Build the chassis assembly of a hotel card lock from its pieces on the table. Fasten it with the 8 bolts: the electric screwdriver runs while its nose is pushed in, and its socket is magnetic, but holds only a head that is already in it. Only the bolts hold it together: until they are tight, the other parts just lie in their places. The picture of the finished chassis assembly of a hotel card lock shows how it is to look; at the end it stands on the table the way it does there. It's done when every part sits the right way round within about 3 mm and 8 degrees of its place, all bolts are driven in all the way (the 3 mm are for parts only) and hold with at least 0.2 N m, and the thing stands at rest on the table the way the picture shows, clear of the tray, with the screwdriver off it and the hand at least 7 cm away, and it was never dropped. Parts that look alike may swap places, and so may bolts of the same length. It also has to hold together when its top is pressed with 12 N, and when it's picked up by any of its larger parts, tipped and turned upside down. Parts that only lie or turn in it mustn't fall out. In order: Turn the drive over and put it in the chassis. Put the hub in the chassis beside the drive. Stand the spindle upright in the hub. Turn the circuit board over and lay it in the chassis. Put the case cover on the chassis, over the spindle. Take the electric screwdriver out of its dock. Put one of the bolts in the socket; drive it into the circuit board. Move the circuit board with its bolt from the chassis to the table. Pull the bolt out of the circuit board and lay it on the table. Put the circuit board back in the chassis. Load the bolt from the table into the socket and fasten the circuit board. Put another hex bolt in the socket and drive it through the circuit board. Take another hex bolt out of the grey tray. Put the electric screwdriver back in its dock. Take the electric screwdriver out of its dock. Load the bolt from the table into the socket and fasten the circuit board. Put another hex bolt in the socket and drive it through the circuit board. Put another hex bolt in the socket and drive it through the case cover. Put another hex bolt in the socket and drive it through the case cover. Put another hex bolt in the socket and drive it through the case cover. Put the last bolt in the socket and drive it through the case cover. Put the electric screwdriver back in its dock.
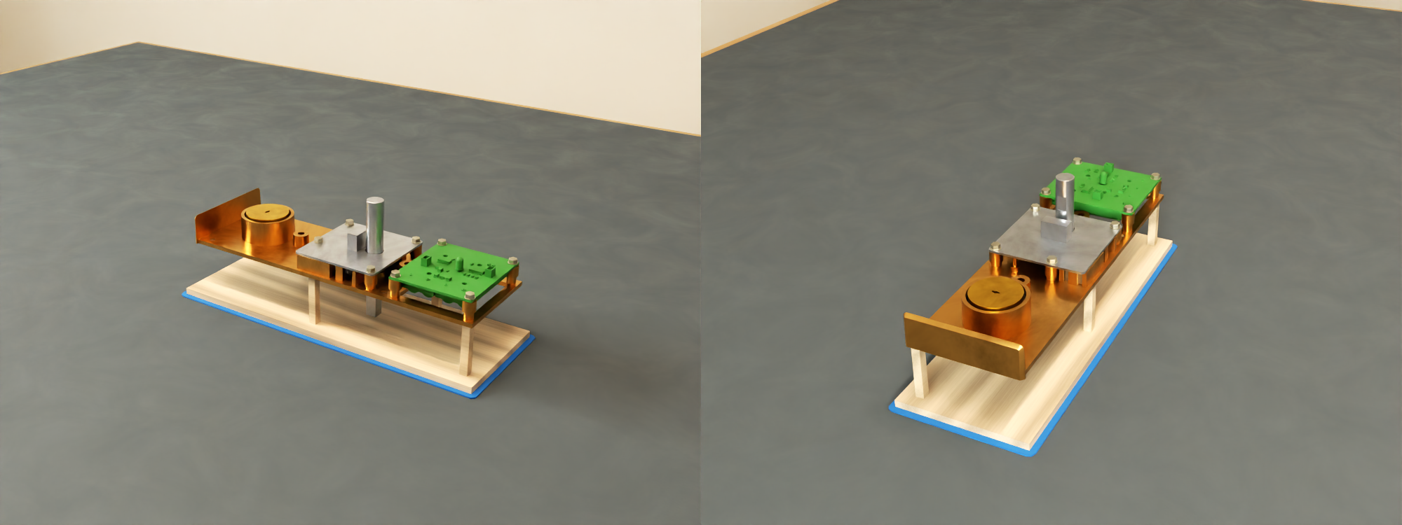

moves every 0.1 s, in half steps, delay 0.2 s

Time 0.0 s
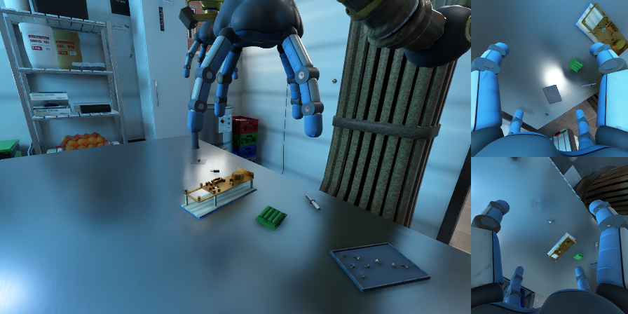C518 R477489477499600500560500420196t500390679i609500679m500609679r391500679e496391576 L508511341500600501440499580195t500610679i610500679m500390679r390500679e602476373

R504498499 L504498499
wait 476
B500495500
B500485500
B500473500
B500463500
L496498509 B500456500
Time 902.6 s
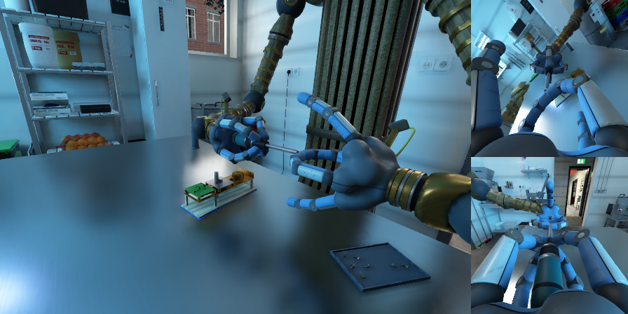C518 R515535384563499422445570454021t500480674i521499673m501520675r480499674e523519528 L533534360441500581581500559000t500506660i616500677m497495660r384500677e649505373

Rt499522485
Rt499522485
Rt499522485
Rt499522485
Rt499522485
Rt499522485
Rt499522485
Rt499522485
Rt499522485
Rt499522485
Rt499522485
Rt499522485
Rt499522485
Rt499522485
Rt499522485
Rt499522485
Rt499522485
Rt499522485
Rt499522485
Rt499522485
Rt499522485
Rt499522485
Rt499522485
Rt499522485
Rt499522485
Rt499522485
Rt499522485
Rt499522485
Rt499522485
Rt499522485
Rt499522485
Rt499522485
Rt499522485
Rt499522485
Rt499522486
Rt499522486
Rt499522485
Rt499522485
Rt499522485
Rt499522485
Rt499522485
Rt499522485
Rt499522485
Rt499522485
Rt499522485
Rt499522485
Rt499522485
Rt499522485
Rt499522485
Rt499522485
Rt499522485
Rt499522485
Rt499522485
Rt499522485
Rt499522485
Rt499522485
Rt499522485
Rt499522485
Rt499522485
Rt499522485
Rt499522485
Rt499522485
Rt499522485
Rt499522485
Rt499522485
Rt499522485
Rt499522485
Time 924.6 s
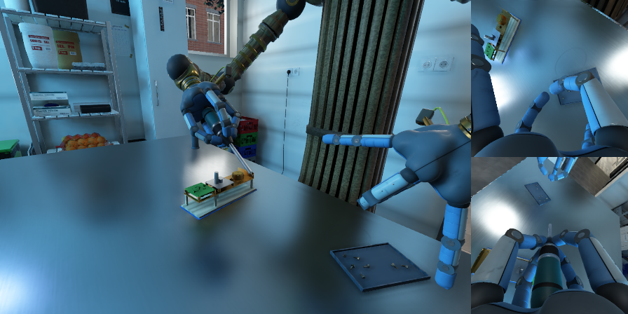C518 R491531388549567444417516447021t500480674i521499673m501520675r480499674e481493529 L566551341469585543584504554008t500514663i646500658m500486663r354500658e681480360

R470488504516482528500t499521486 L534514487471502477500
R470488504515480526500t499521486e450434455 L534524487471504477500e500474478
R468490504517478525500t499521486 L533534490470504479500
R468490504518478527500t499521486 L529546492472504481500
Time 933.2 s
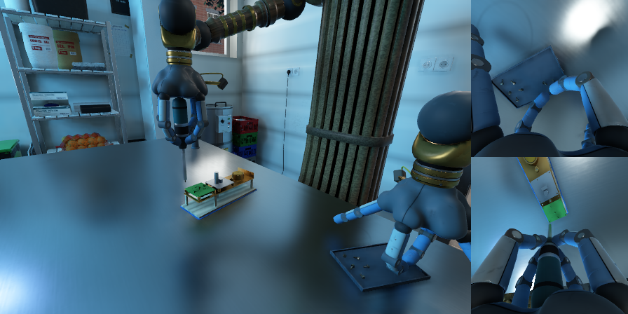C518 R464534390496600502460500408021t500480674i521499674m500520675r480499674e462454494 L581581334501600500587499549008t500514663i646500658m500486663r354500658e679479357

R501514504t499521486
R503508504t499521486
R501502504t499521486
R501500504t499521486
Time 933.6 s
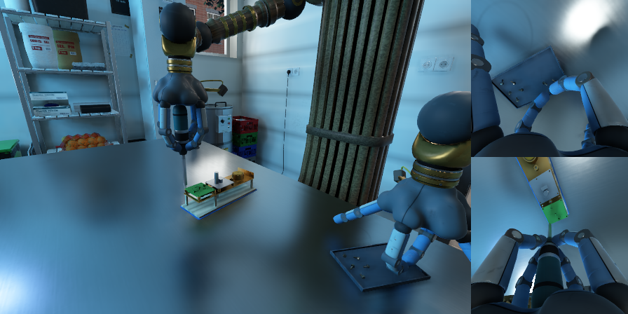C518 R464538390496600502460500408021t500480674i521499674m500520675r480499674e463455494 L581581334501600500587499549008t500514663i646500658m500486663r354500658e679478357

R501500504t499521486i473499482
R503500504t499521486
Rt499521486
R500498502t499521486
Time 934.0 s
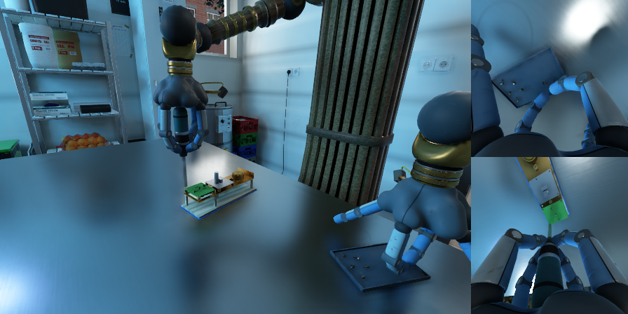C518 R464539391496600502460500408021t500480674i521499674m500520675r480499674e463455494 L581581334501600500587499549008t500514663i646500658m500486663r354500658e679478357

Rt499521486
Rt499521486
R501496504t499521486
Rt499521486
Rt499521486
Rt499521486
Rt499521486
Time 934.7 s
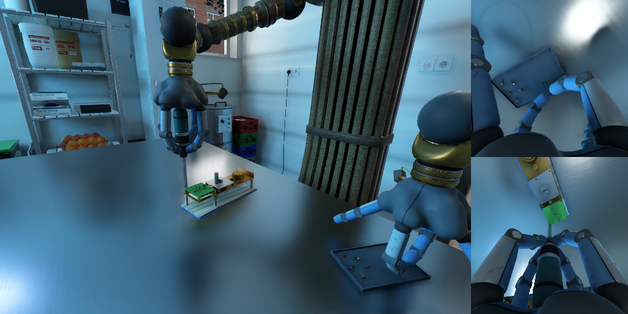C518 R464539391496600502460500408021t500480674i521499673m501520675r480499674e463455494 L581581334501600500587499549008t500514663i646500658m500486663r354500658e679478357

Rt499521486
Rt499521486
Rt499521486
Rt499521486
Rt499521486
Rt499521486
Rt499521486
Rt499521486m500471480
Rt499521486
Rt499521486
Rt499521486
Rt499521486
Rt499521486
hold
hold
hold
hold
hold
hold
hold
hold
hold
Ri472500481
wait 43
Rm499471480
hold
hold
R501498504
R501502504
R500504502
R501506504
R501506504
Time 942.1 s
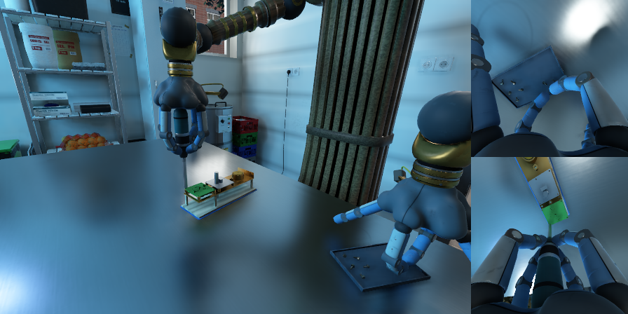C518 R464540391496600502460500408021t500480674i521500673m500520675r480499674e463456494 L581581334501600500587499549008t500514663i646500658m500486663r354500658e679478357

Rm500471480
R500506502
hold
R501506504
